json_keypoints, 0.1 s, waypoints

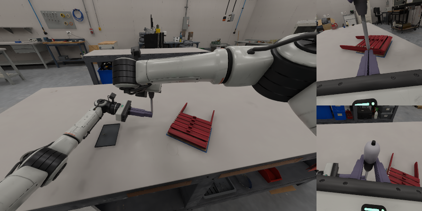R 611 49 233, 82 -14 -55, -17 -99 0, 29. L 600 62 88, 1 -98 -20, -100 -1 0, 2. Base. Camera 158 3 458, 82 3 -57, 4 -100 0
{"right": {"points": [512.7, 66.1, 299.0, 615.6, 73.9, 233.0, 607.3, 25.1, 232.7]}, "left": {"points": [598.7, 179.4, 111.0, 589.2, 61.6, 87.5, 610.8, 61.8, 87.5]}, "base": [0.0, 0.0, 0.000]}

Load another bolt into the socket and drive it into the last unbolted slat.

{"right": {"points": [512.6, 66.2, 295.8, 614.7, 69.4, 229.9, 608.1, 30.4, 229.6]}, "left": {"points": [598.7, 180.1, 110.9, 590.0, 62.3, 87.5, 610.0, 62.5, 87.4]}}
